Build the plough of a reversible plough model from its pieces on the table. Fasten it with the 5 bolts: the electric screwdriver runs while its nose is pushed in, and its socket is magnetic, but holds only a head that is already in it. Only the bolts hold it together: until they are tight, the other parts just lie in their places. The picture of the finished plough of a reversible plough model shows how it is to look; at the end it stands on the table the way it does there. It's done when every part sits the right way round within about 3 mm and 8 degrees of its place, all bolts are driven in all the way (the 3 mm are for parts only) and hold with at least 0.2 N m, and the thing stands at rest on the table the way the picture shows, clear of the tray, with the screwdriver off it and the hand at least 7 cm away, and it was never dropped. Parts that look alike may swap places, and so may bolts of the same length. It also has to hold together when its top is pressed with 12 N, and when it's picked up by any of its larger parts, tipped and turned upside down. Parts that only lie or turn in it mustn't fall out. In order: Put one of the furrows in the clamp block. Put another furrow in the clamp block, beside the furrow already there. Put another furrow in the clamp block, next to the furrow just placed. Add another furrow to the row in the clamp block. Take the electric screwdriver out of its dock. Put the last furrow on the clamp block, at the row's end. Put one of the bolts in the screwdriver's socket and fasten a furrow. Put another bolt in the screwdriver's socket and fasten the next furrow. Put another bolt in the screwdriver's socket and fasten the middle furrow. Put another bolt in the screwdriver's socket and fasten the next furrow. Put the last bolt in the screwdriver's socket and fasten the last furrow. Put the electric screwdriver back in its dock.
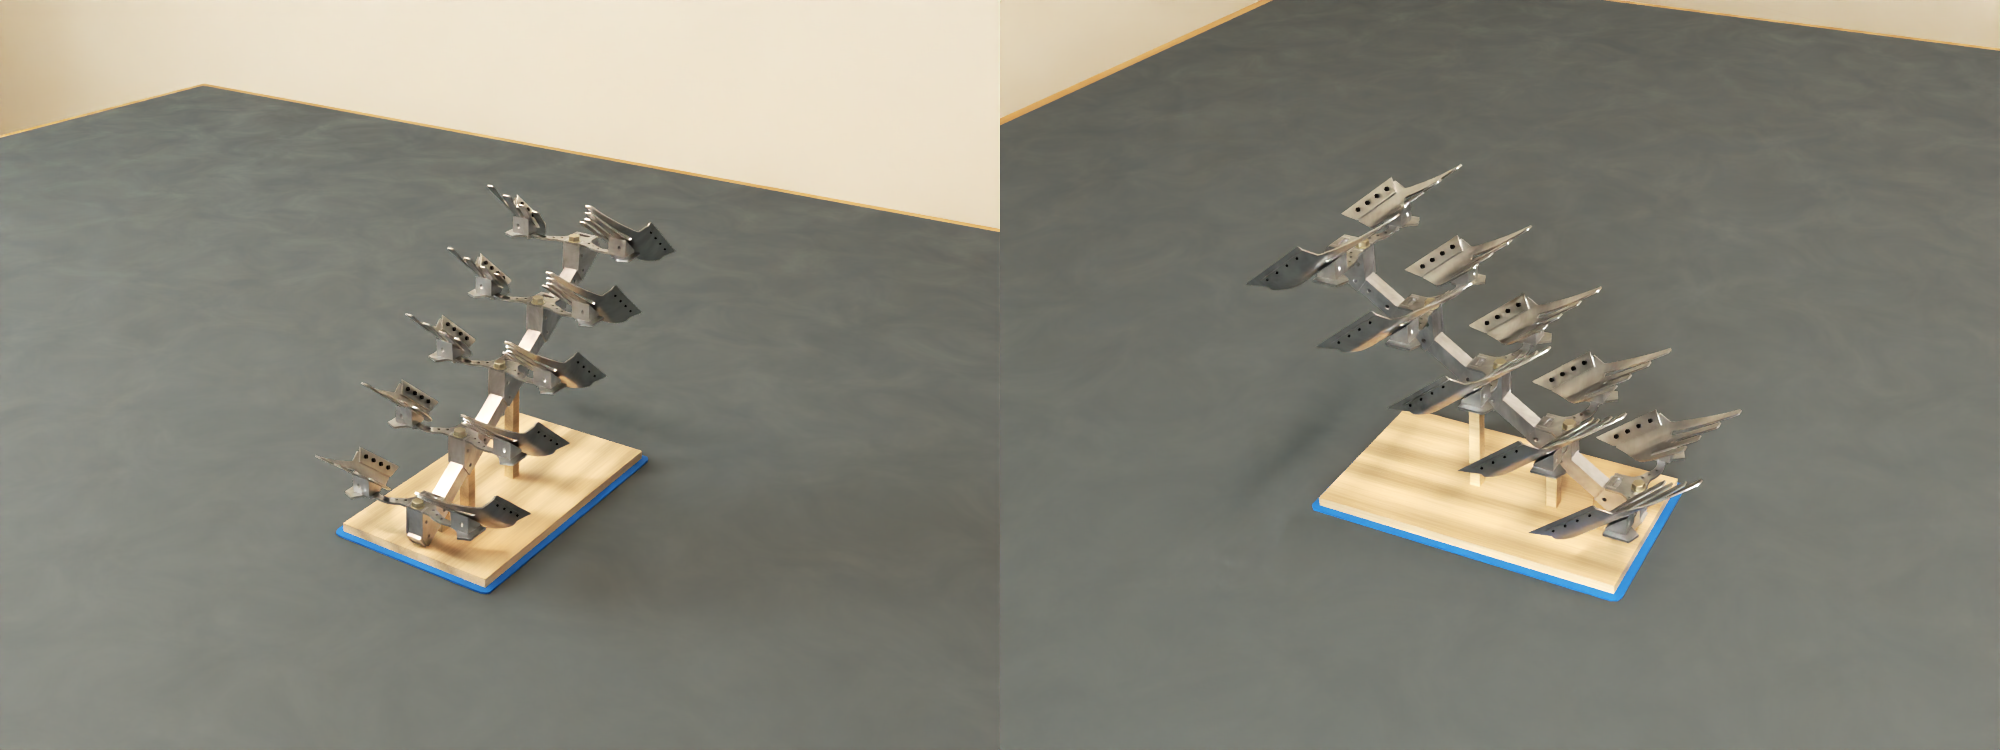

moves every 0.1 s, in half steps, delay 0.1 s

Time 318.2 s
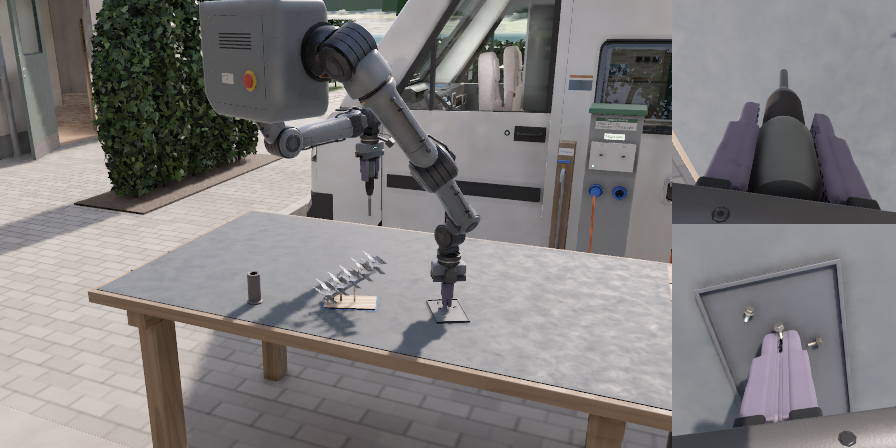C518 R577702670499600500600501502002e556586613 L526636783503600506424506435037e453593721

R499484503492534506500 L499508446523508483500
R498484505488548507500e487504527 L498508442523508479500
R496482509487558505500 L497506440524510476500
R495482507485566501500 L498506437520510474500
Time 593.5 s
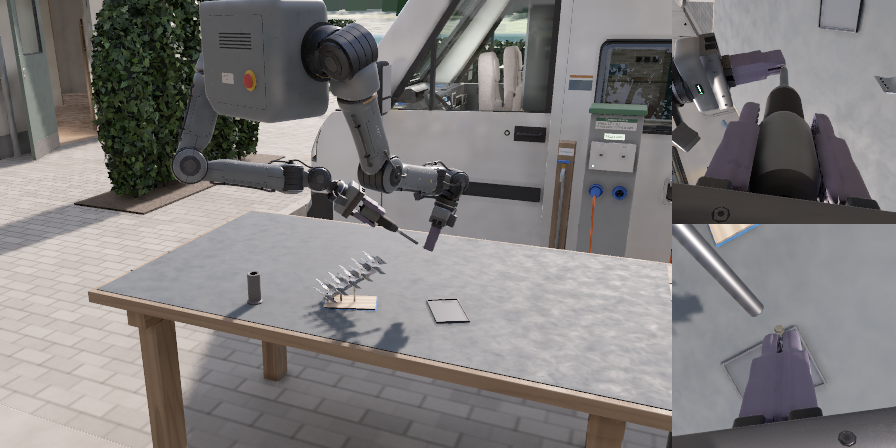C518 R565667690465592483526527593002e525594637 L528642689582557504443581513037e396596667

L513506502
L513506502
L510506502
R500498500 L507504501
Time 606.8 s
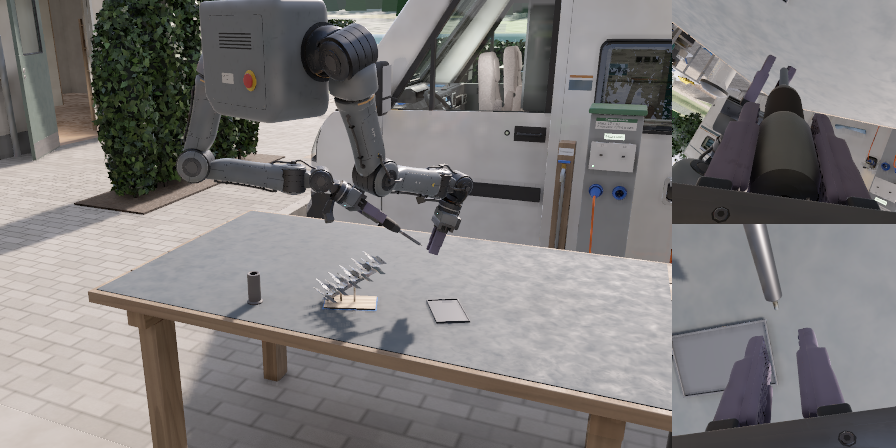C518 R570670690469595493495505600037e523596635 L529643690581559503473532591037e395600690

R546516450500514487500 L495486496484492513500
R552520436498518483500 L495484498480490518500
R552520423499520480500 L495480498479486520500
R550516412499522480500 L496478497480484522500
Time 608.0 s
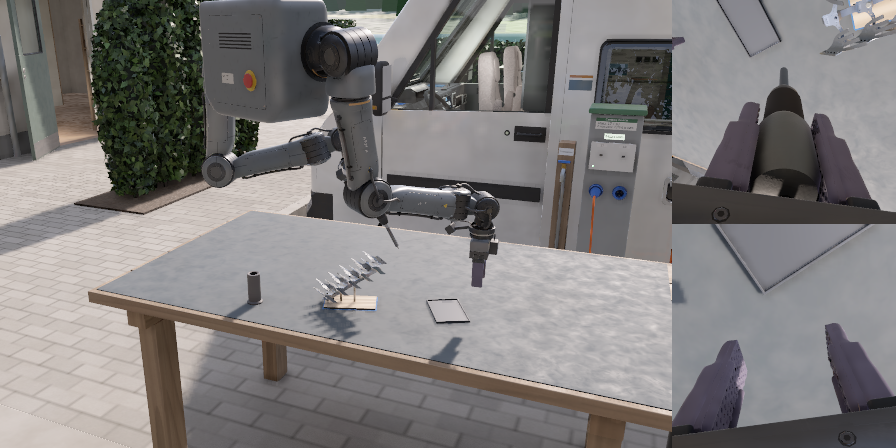C518 R595677650499600500532501595060e516603613 L525630686541591497425536555037e417604695

L496488484491476525500
L497492486494474526500
R500500500 L498498483495474525500
L500502482497474524500
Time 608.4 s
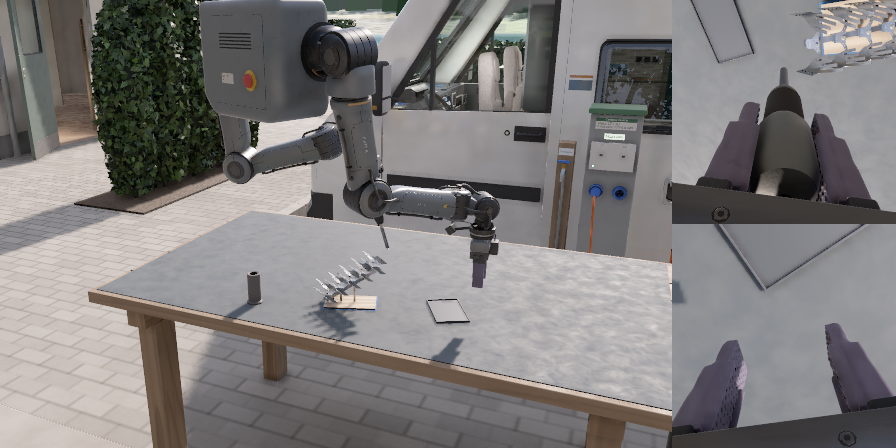C518 R595676650500600499532501595060e516603613 L524628682523597498410522537037e430603704

L500508482499476523500
L501510486501476522500
L499512489500480521500
L499512489500484516500
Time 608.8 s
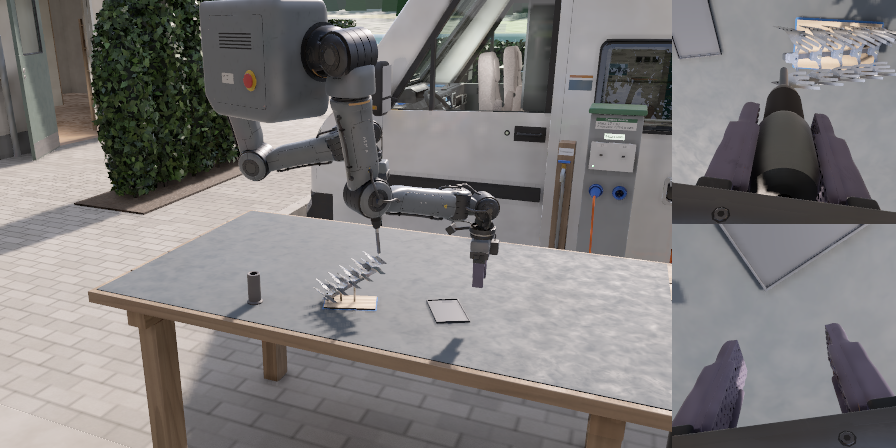C518 R595677650499600499532501595060e516603613 L524630679508600500403507522037e438602705

L498516492501488511500
L498520496
L500518500501498502500
L501512502
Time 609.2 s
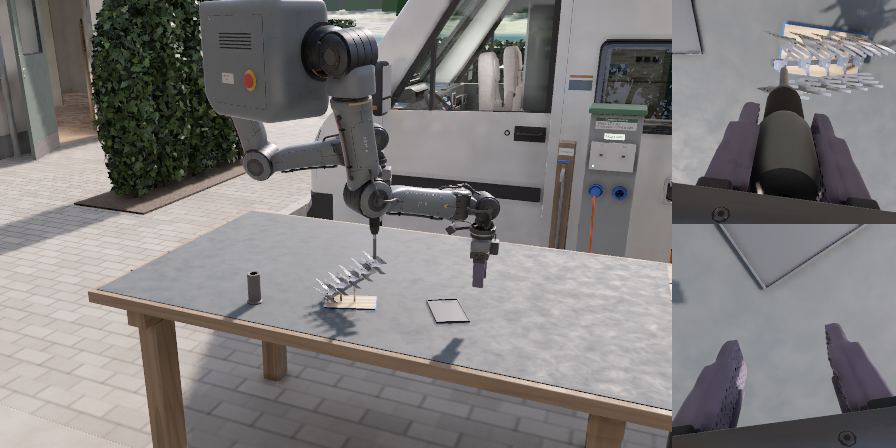C518 R595676650499600499532501595060e516603613 L524635678501600501401501515037e442601704

L503504501
hold
hold
hold
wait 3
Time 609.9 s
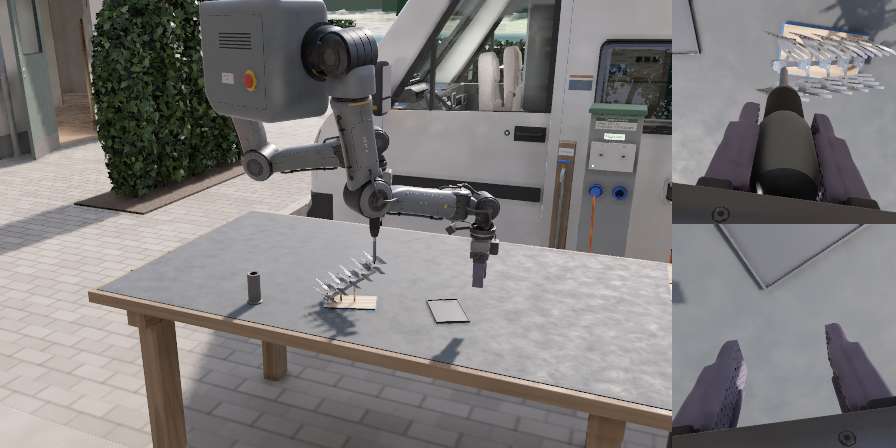C518 R595677650499600499532501595060e516603613 L524636678500600501401500515037e442601703

hold
hold
hold
hold
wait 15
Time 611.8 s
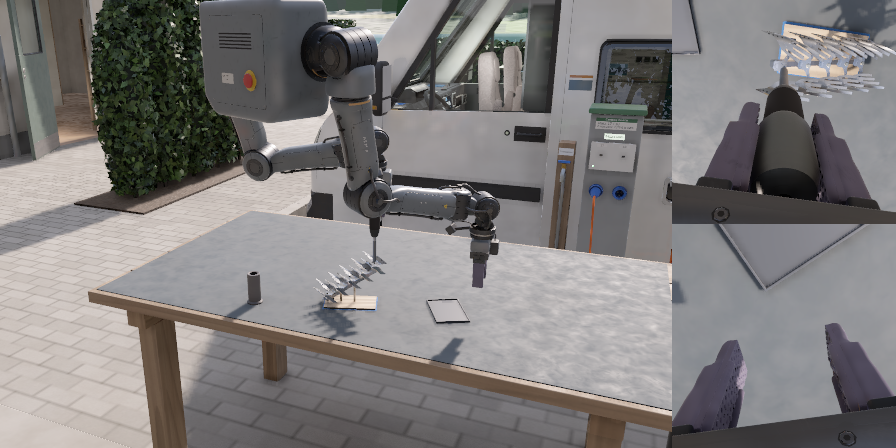C518 R595677650499600499532501595060e516603613 L524636678500600501401500515037e442601703

hold
L500500500
L501502497
L499504498
L499504498
hold
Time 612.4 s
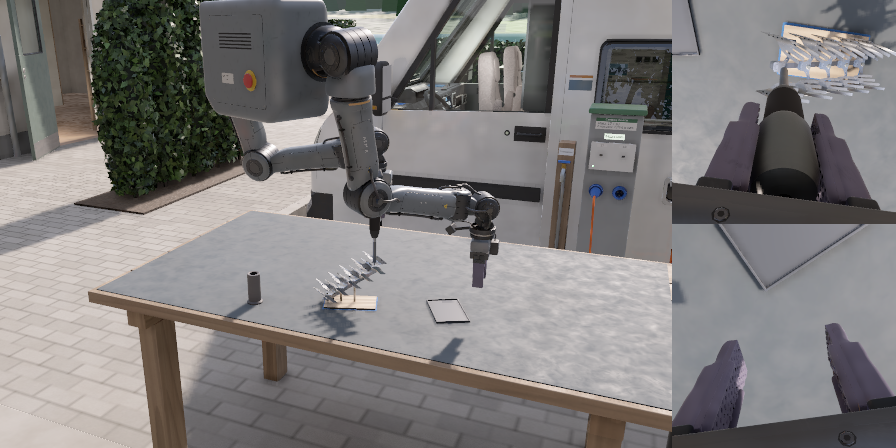C518 R595676650499600499532501595060e516603613 L524637678500600501401500515037e442601703

L500500500
L501500502
L498500505
L498500505
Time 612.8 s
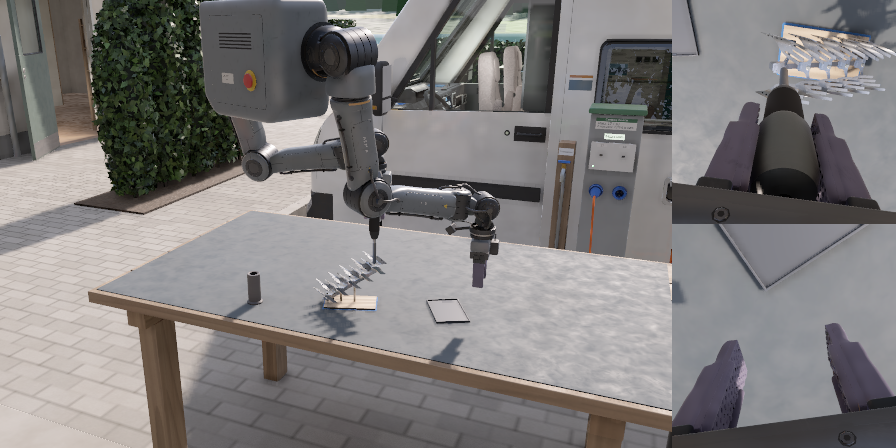C518 R595676650499600499532501595060e516603613 L524637678500600501401500515037e441601702

L498500501
L498500496
L497500495501500502500
L499500494
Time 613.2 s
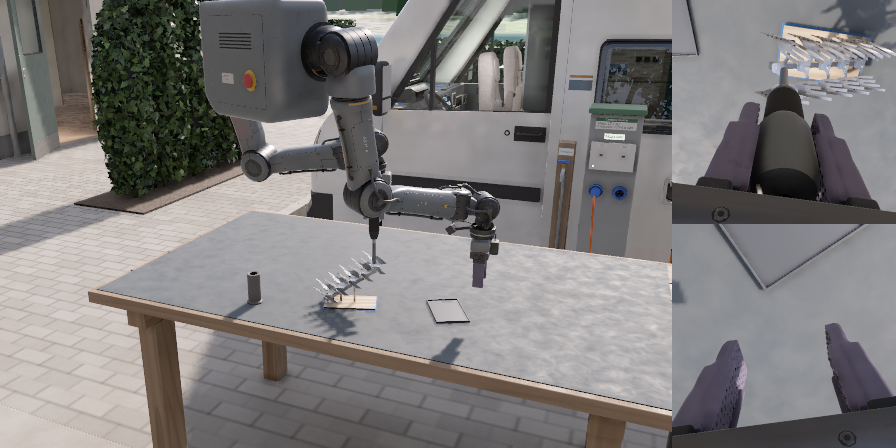C518 R595677650499600499532501595060e516603613 L524638678501600501401501515037e441602702

L499500498
L500498504
L502498508
hold
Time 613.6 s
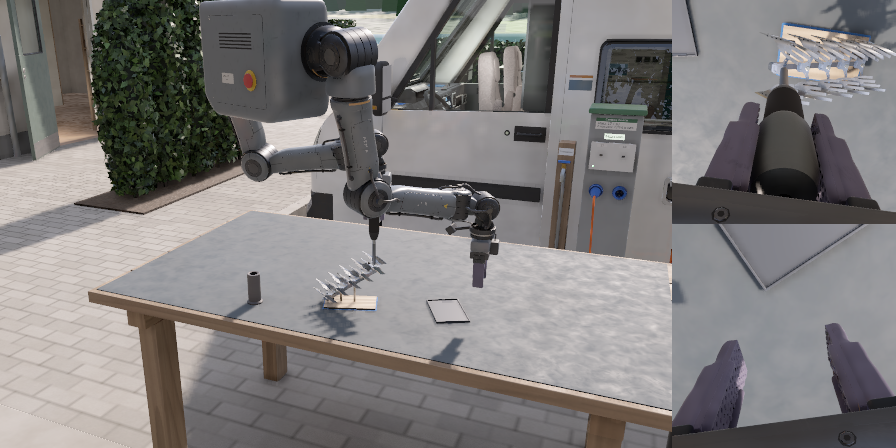C518 R595677650499600499532501595060e516603613 L524638678500600500401500515037e441602702

L500498500
L499496494503500501500
L500496491
L501498493
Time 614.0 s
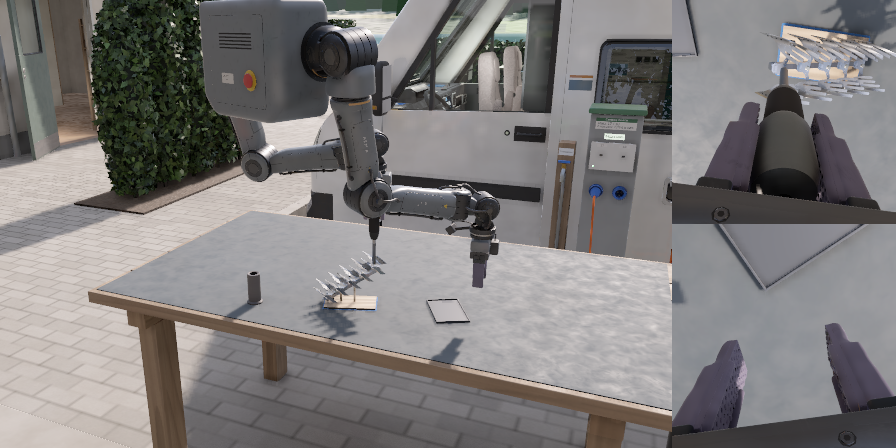C518 R595677650499600499532501595060e516603613 L524638678500600501401500515037e441601702

L502496499498500501500
L503496505
L502498508
L501500506
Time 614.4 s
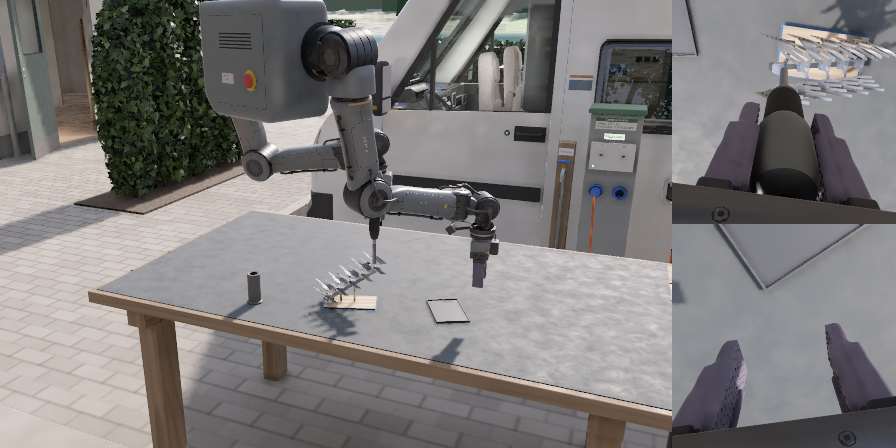C518 R595677650499600499532501595060e516603613 L524638677500600501401500515037e442601702

L500498500
L500496496
L500496491
hold
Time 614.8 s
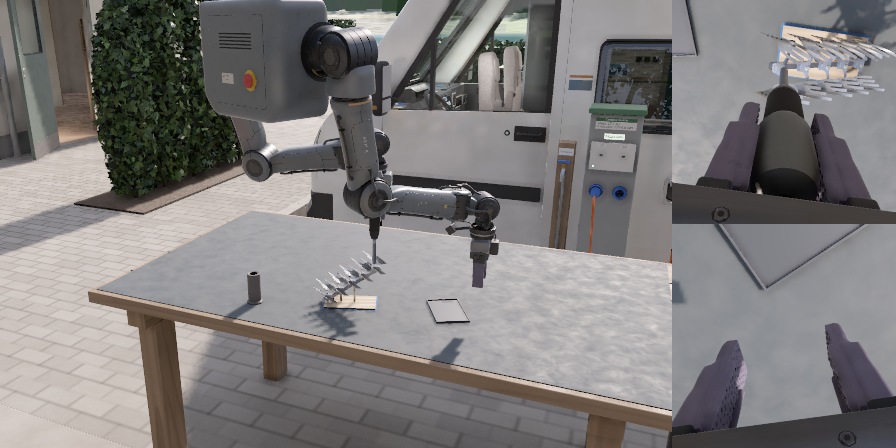C518 R595676650499600499532501595060e516603613 L524637677500600501401500515037e442601702

L501500502
L499502507
L497502506
L496502502
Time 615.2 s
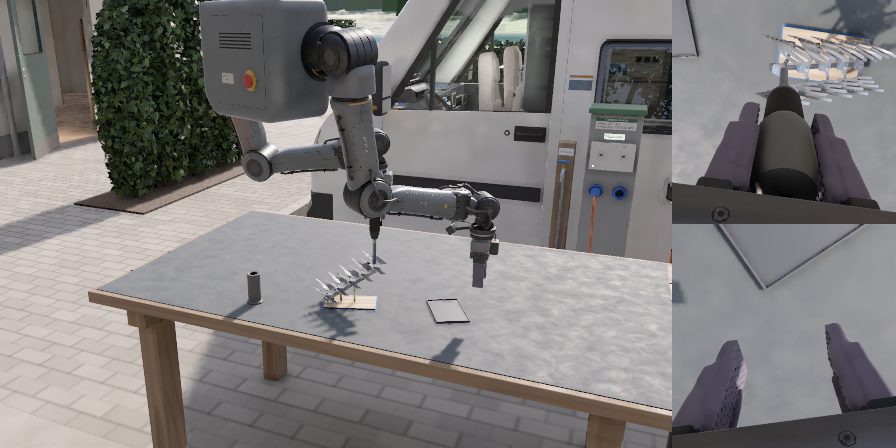C518 R595676650499600499532501595060e516603613 L524637678500600500401500515037e441601702

L499502498
hold
L502500499
L501500502
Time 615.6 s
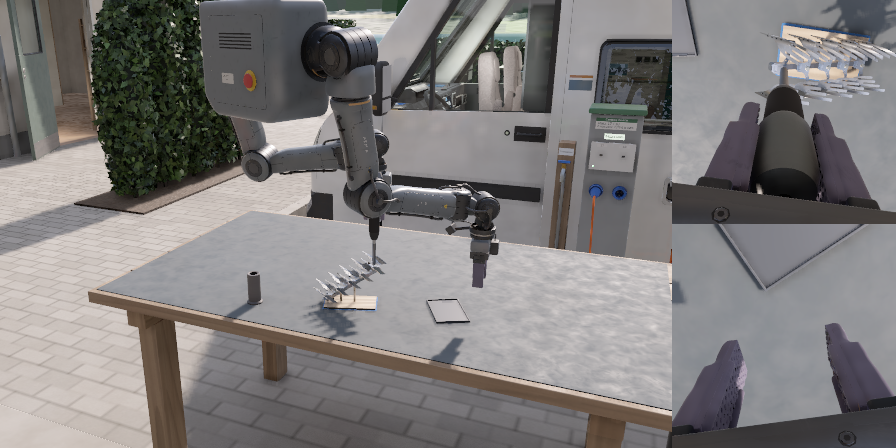C518 R595676650499600499532501595060e516603613 L524638677500600501401500515037e441601702

hold
hold
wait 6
L502500499
L502504499
